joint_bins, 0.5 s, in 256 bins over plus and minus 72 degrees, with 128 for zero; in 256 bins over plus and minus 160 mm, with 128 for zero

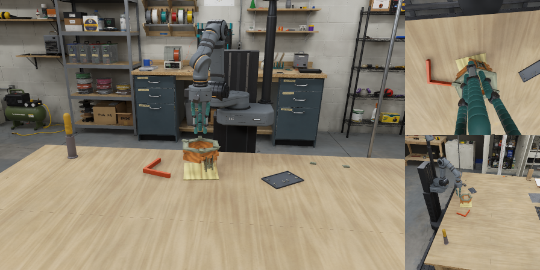R joints 40 -24 -3 133 -16 58 111, 390 -163 165, -1 0 -100, -62 79 0, 32. Torso joints 680. Base. Camera 1678 -31 595, -94 -9 -33, -10 100 0

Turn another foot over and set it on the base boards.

112 116 130 120 127 136 110 63 128 128 128 128
